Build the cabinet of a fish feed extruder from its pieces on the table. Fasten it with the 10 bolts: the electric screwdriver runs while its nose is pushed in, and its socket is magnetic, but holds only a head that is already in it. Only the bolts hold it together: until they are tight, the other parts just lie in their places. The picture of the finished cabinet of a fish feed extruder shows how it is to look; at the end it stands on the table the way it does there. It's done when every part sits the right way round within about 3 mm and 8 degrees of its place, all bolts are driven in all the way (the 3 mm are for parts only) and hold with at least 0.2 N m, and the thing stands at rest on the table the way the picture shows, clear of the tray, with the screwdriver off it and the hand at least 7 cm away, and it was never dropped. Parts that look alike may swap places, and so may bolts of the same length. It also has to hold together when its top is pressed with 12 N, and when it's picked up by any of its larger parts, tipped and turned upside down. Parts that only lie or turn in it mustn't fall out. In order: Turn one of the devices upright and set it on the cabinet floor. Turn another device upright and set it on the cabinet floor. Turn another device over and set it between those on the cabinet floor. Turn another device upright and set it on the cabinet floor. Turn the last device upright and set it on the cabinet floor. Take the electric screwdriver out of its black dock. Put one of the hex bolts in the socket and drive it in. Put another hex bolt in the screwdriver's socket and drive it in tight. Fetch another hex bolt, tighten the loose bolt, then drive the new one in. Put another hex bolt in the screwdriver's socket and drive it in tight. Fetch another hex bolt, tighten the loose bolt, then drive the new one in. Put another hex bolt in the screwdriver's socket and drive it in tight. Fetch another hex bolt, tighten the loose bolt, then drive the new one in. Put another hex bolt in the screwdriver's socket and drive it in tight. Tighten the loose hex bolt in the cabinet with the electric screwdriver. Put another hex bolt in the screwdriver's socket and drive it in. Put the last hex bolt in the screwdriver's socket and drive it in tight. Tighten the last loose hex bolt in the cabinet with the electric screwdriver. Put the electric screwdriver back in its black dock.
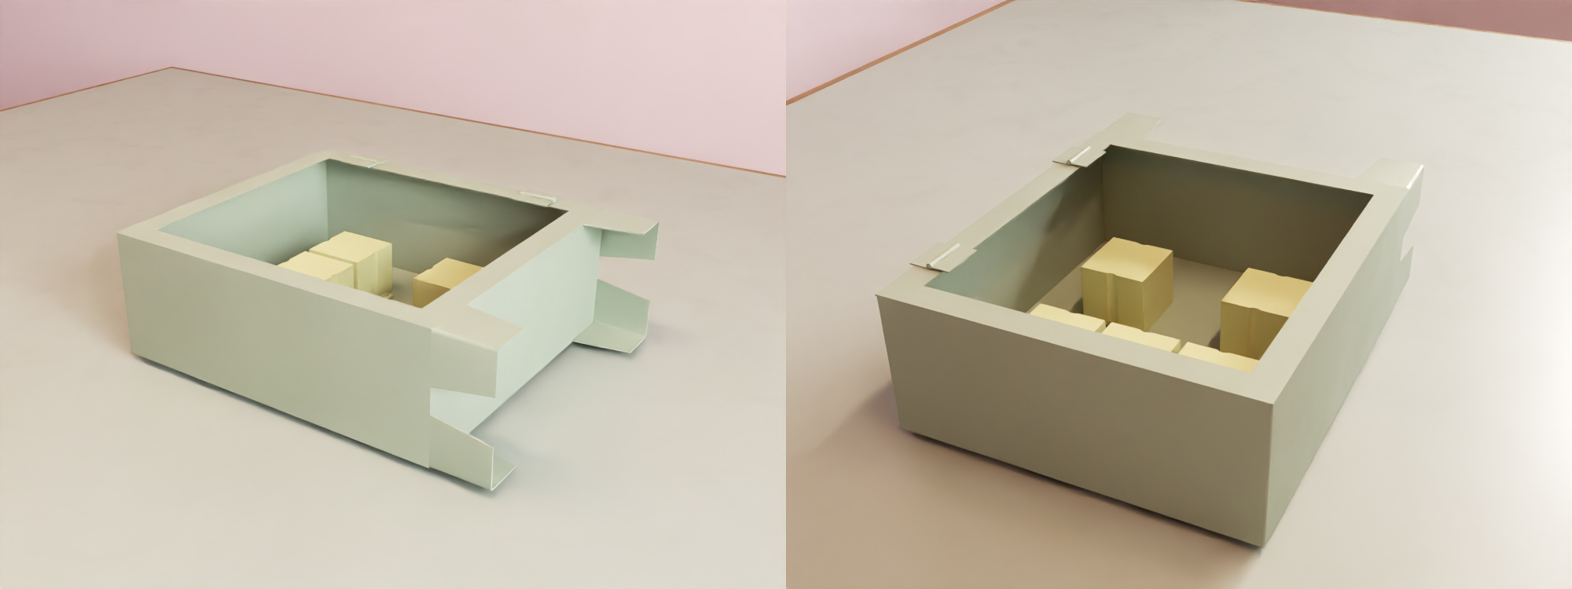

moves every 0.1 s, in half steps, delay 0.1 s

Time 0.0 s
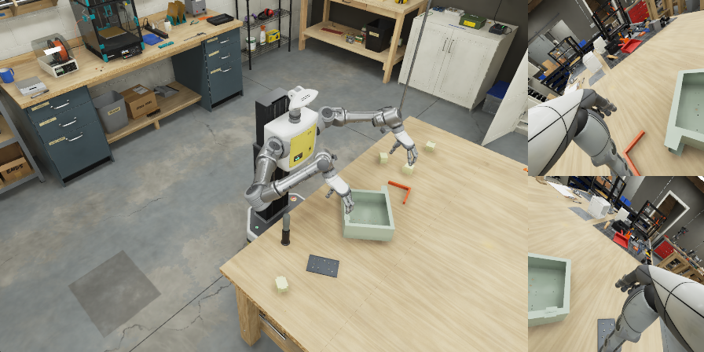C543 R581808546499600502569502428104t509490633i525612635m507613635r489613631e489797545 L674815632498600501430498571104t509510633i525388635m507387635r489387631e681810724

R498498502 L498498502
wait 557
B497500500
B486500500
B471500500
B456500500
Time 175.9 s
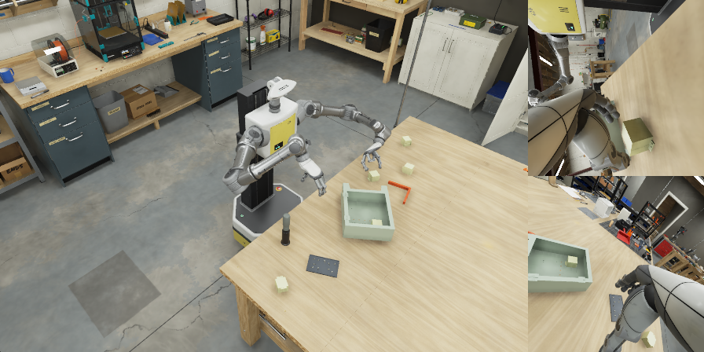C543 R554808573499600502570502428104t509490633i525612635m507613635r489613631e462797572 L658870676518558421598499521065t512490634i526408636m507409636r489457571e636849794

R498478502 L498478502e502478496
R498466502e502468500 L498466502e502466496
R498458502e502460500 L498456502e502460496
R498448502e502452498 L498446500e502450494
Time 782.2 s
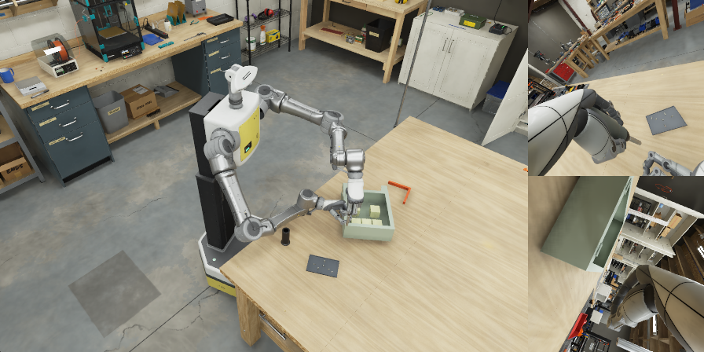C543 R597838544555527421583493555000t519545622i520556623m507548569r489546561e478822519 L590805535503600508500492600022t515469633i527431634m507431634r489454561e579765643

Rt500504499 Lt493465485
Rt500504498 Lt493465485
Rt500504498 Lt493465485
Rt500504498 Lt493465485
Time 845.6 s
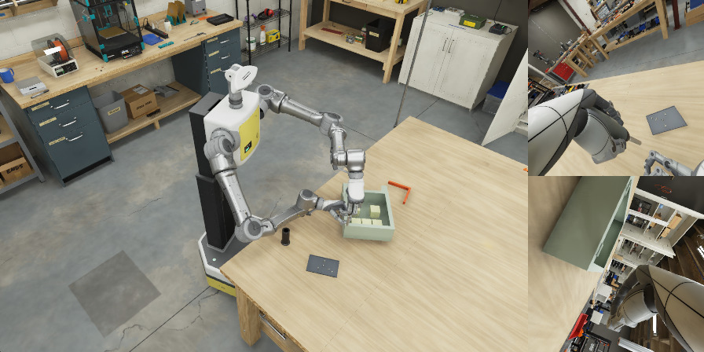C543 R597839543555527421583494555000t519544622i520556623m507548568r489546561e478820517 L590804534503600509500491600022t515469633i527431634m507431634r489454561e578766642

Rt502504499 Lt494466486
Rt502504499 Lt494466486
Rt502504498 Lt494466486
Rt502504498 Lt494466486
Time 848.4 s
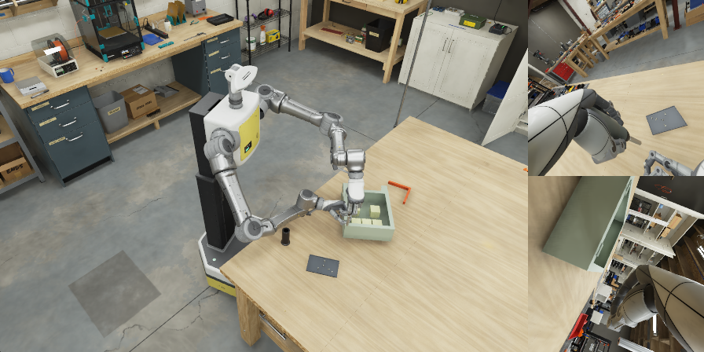C543 R597839543555527421583494555000t519544622i520556623m507548568r489546561e478820517 L590804534503600509500491600022t515469633i527431634m507431634r489454561e578766642

Rt502504498 Lt495466486
Rt502504498 Lt495466486
Rt502504498 Lt495466486
Rt502504498 Lt495466486
Rt502504499 Lt495466486
Rt502504499 Lt495466486
Rt502504498 Lt495466486
Rt502504498 Lt495466486
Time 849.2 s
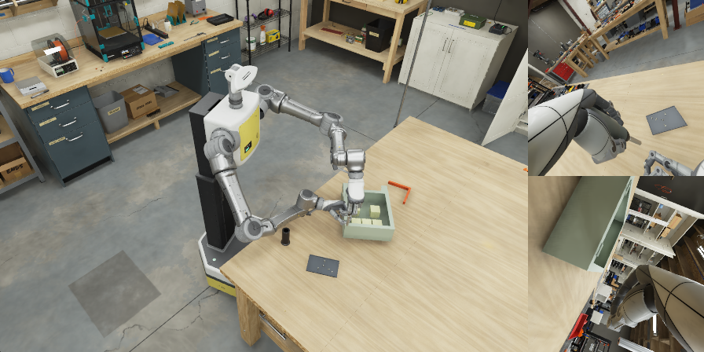C543 R597839543555527421583494555000t519544622i520556623m507548568r489546561e478820517 L590804534503600509500491600022t515469633i527431634m507431634r489454561e578766642

Rt502504498 Lt495466486
Rt502504498 Lt495466486
Rt502504498 Lt495466486
Rt502504498 Lt495466486i497514495
Rt502504499 Lt495466486
Rt502504499 Lt495466486
R498498500t502504499 L498496504500494500500t495466486
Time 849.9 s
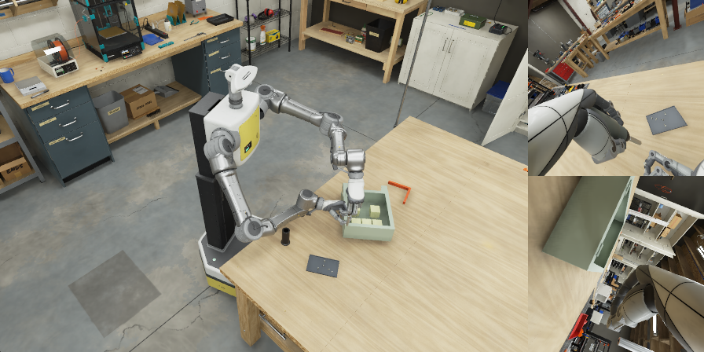C543 R597839543555527421583494555000t519544622i520556623m507548568r489546561e478820517 L590804534503600509500491600022t515469633i527431634m507431634r489454561e578766642

R494496492t502504498e498490490 L498496504500480500500t495466486
R489494482t502504498 L500496504500464500500t495466486
R485490473t502504498 L500496504500450500500t495466486e498498496
R481490469t502504498 L498496504500444498500t495466486
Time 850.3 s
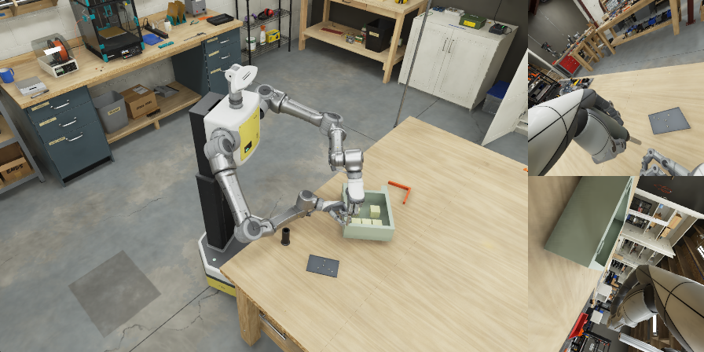C543 R596838541555527421583494555000t519544622i520556623m507548568r489546561e477819515 L590805534501600509487491599022t515469633i527432634m507431634r489454561e578767642

R481488467t502504498 L498496504500450498500t495466486
R485490473t502504498 L496496502500462500500t495466486
R491490484t502504498 L498496502500478500500t495466486
R496488496t502504498 Lt495466486
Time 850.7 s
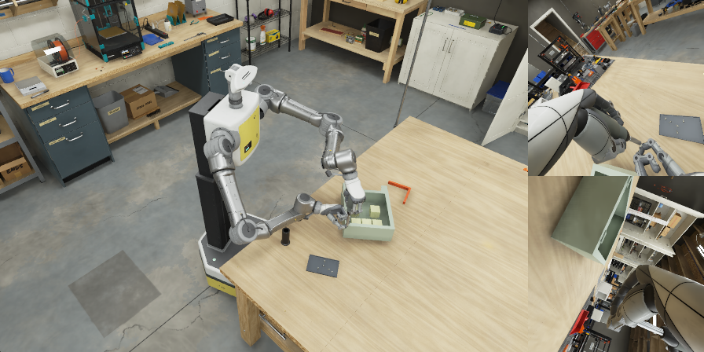C543 R593836535555527421583493555000t519544622i520556623m507548568r489546561e472816511 L590805533498600509454491588022t515469633i527432634m507431634r489454561e578767641

Rt502504499 Lt495466486
Rt502504499 Lt495466486
Rt502504499 Lt495466486
Rt502504498 Lt495466486
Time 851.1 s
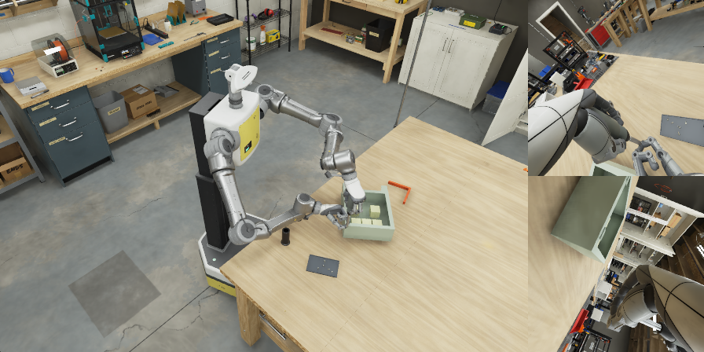C543 R592835534555527421583494555000t519544622i520556623m507548568r489546561e472815510 L590805533498600509451491587022t515469633i527432634m507431634r489454561e577767640

Rt502504498 Lt495466486
Rt502504498 Lt495466486
Rt502504498 Lt495466486
Rt502504498 Lt496466486
Rt502504498 Lt496466486
Rt502504498 Lt496466486
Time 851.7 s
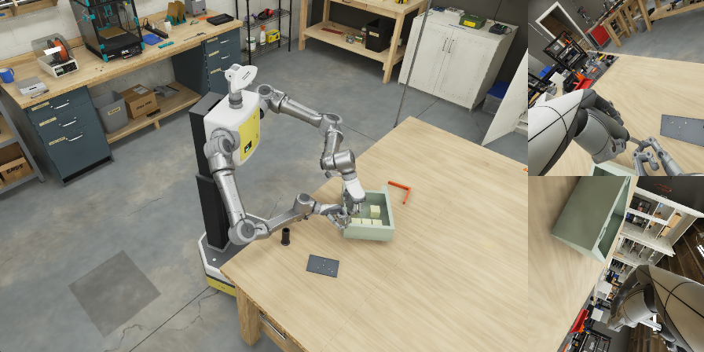C543 R592835534555527421583494555000t519544622i520556623m507548568r489546561e472815510 L590805533498600509451491587022t515469633i527432634m507431634r489454561e577767640

Rt502504498 Lt496466486
Rt502504499 Lt496466486
Rt502504499 Lt496466486
Rt502504498 Lt496466486
Rt502504498 Lt496466486
Rt502504498 Lt496466486
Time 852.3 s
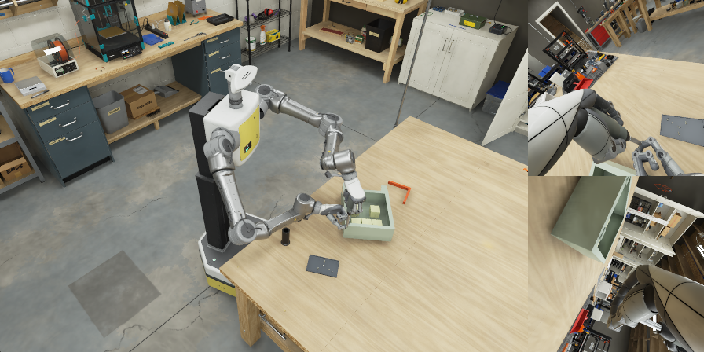C543 R592835534555527421583494555000t519544622i520556623m507548568r489546561e472815510 L590805533498600509451491587022t515469633i527432634m507431634r489454561e577767640

Rt502504498 Lt496466486
Rt502504498 Lt496466486
Rt502504498 Lt496466486
Rt502504499 Lt496466486
Rt502504499 Lt496466486
Rt502504499 Lt496466486
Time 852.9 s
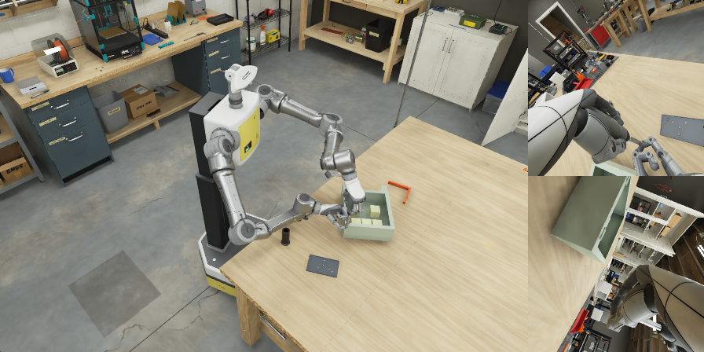C543 R592835534555527421583494555000t519544622i520556623m507548568r489546561e472815510 L590805533498600509451491587022t515469633i527432634m507431634r489454561e577767640

Rt502504498 Lt496466486
Rt503504498 Lt496466486
Rt503504498 Lt496466486
Rt502504498 Lt496466486
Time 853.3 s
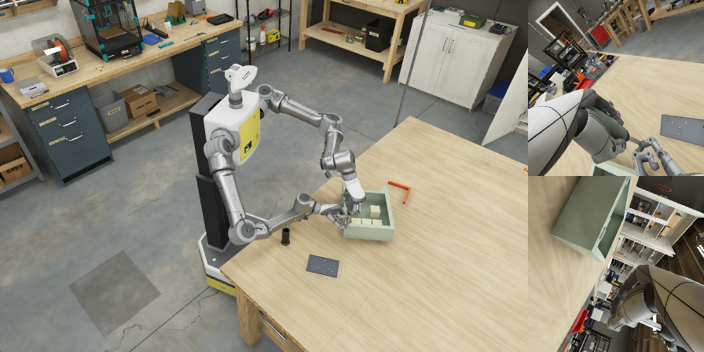C543 R592835534555527421583494555000t519544622i520556623m507548568r489546561e472815510 L590805533498600509451491587022t515469633i527432634m507431634r489454561e577767640

R498494504t502504498 Lt496466486
Rt502504498 Lt496466486
R500494504t502504498 Lt496466486
Rt502504498 Lt496466486
R498496506t502504499 Lt496466486
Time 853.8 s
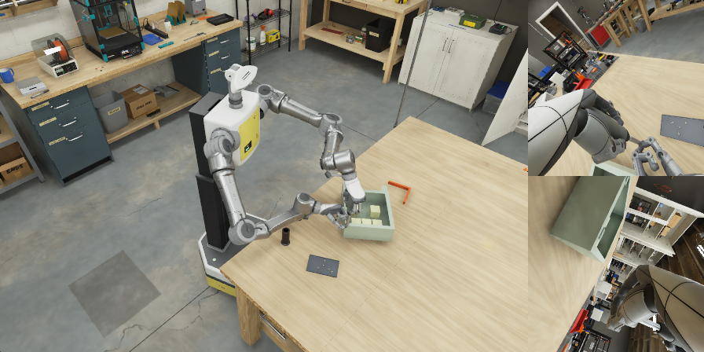C543 R592835534555527421583494555000t519544622i520556623m507548568r489546561e472815510 L590805533498600509451491587022t515469633i527432634m507431634r489454561e577767640

Rt502504499 Lt496466486
R496496504t502504499 Lt496466486
R496496500t503504498 Lt496466486
R498496498t503504498 Lt496466486
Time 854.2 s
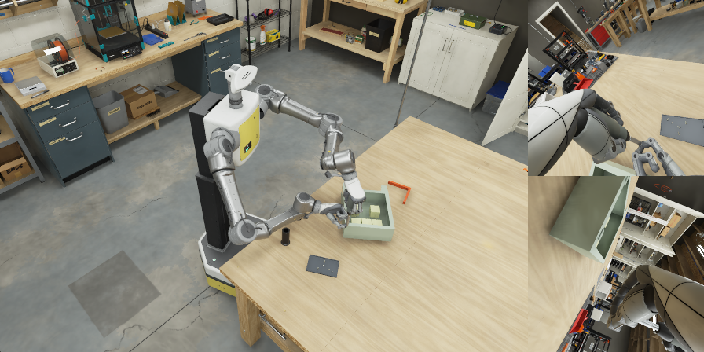C543 R592834534555527421583494555000t519545622i520556623m507548568r489546561e472815510 L590805533498600509451491587022t515469633i527432634m507431634r489454561e577767640

Rt503504498 Lt496466486
R502496502t502504498 Lt496466486
R502496504t502504498 Lt496466486
R500496506t502504498 Lt496466486
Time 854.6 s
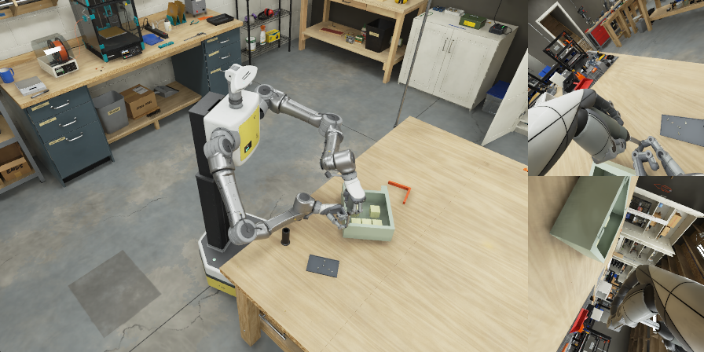C543 R592834534555527421583494555000t519544622i520556623m507548568r489546561e472815510 L590804533498600509451491587022t515469633i527432634m507431634r489454561e577767640

R498496508t502504498 Lt496466486
R494496506t502504498 Lt496466486
R494498502t502504498 Lt497465486
R496496498t503505498i501495497 Lt497465486
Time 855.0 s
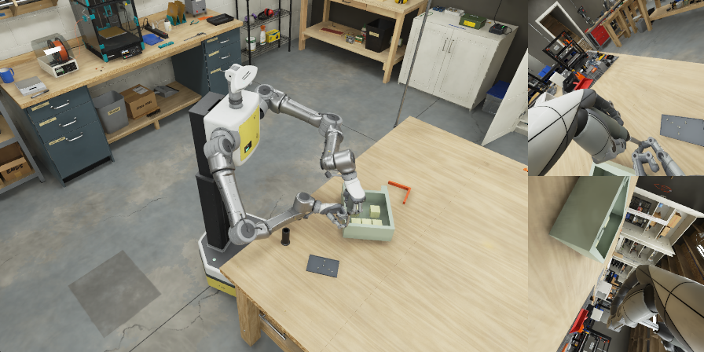C543 R592834534555527421583494555000t519544622i520556623m507548568r489546561e472815510 L590804533498600509451491587022t515469633i527432634m508431634r489454561e577767640

R500496498t503505498 Lt497465486
R502496500t503505498 Lt497465486
R502496504t502505499 Lt497466486m498517492
R502496506t502505499i500495498 Lt497466486
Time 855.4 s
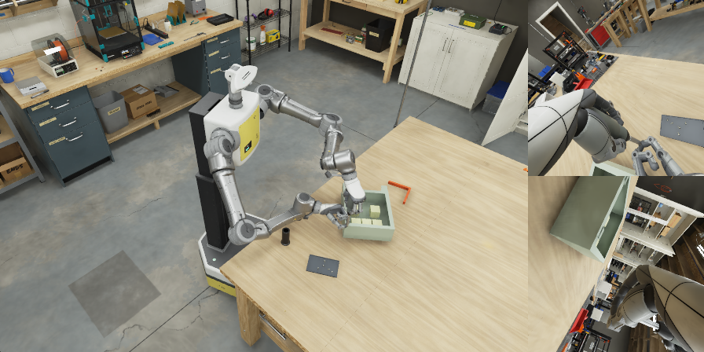C543 R592834534555527421583494555000t519544622i520556623m507548568r489546561e472815510 L590804533498600509451491587022t515469633i527431634m507431634r489454561e577767640

R498496508t502505498 Lt497466486
Rt503504498 Lt496466486
R494496504t503504498 Lt496466486
R496496500t503504498 Lt496466486
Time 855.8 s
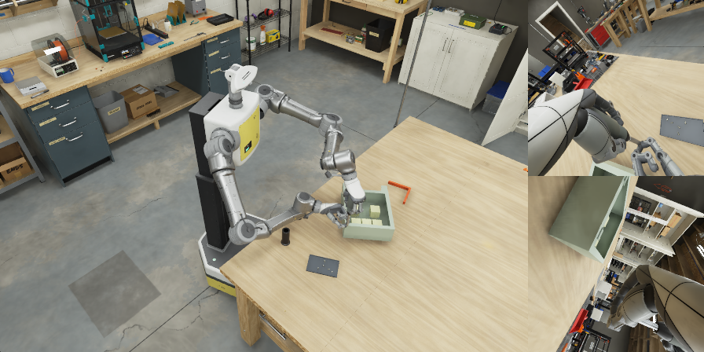C543 R592834534555527421583494555000t519545623i520556624m507548568r489546561e472815510 L590805533498600509451491587021t515469633i527432634m506431634r489454561e577767640

Rt503504498 Lt496466486
R500496500t503504498 Lt496466486
R500496502t503504498 Lt496466486
Rt503504498 Lt496466486
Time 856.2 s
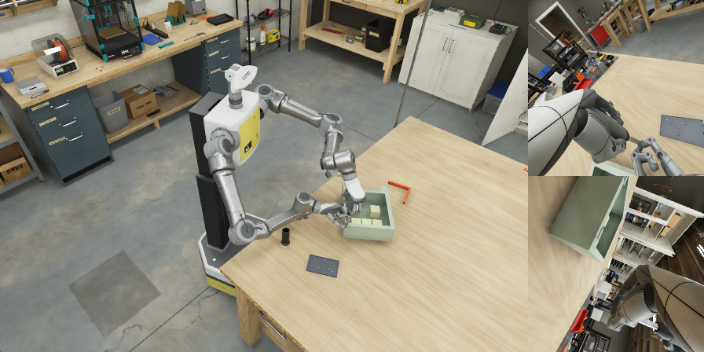C543 R592834534555527421583494555000t519545623i520556624m507548568r489546561e472815510 L590804533498600509451491587021t515469633i527431634m506431634r489454561e577767640

Rt503504498 Lt496466486
Rt503504498 Lt496466486
R498500502t502504498 Lt496466486
R498506502t502504498 Lt496466486
R498512504t502504498e504502502 Lt496466486
R500516502t502504498 Lt496466486
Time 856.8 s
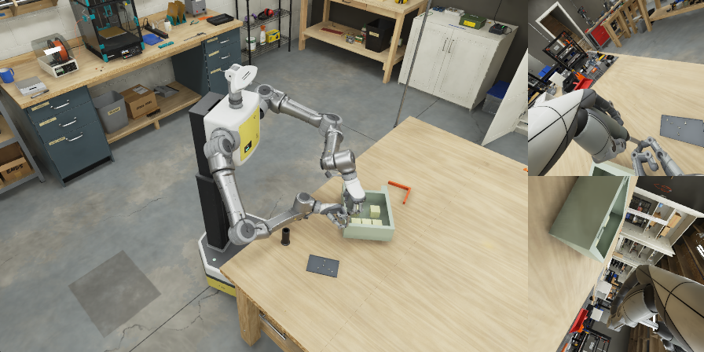C543 R592834534555527421583493555000t519545622i520556624m507548568r489546561e472815510 L590805533498600509451491587021t515469633i527431634m506431634r489454561e577767640

R500514502t502504498i501495497 Lt496466486
R498508504t500505498i501495498 Lt496466486
Lt496466486
R498496502 Lt496466486
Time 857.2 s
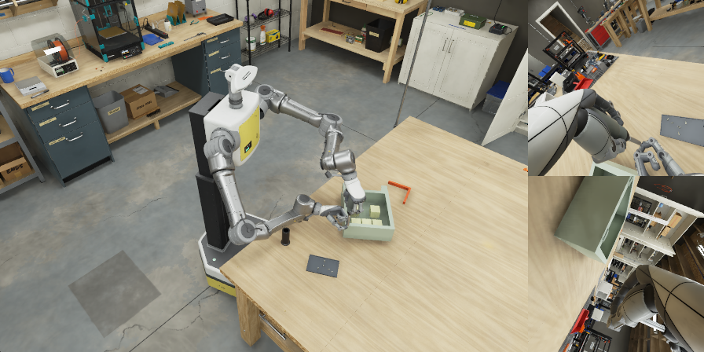C543 R592837534555527421583494555000t519545622i520555623m507548568r489546561e472816511 L590805533498600509451491587021t515469633i527431634m506431634r489454561e577767640

R500496502 Lt496466486
Lt495466486
Lt495466486
Lt495466486
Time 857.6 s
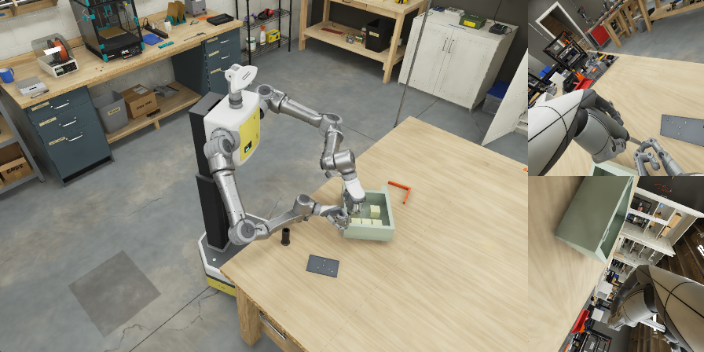C543 R592837534555527421583494555000t519546622i520555623m507548568r489546561e472816511 L590805533498600509451491587021t515469633i527431634m506431634r489454561e577767640

Lt495466486
Lt495466486
Lt495466486
R502498512 Lt495466486
R503500522 Lt495466486
R511502532 Lt495466486
R518502541 Lt495466486
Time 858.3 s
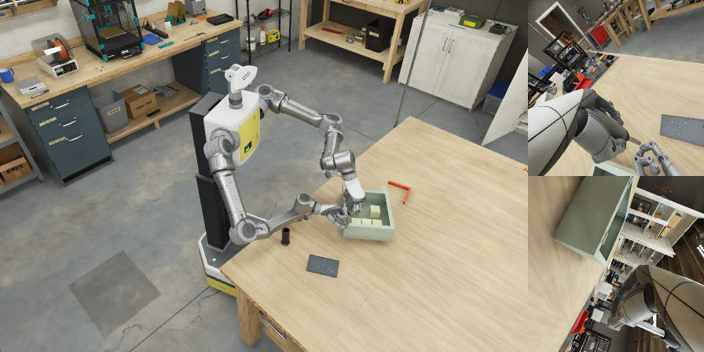C543 R593838536555527421583494555000t519546622i520555623m507548568r489546561e473817512 L590805533498600509451491587021t515469633i527431634m506431634r489454561e577767640

R518502541 Lt495466486
R513502535 Lt495466486
R505500520 Lt495466486
Lt495466486
